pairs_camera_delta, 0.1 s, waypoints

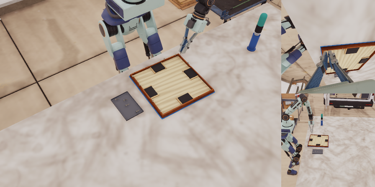R 228 -238 1524, -33 80 49, 68 57 -47, 6. Base. Camera 1099, -1 -63 -78

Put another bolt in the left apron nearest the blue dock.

position x=+2 y=+6 z=+10 rotation rx=+0.0 ry=+0.5 rz=+0.6 grip=-6 | base forward=+0 left=+0 turn_left=+0.0
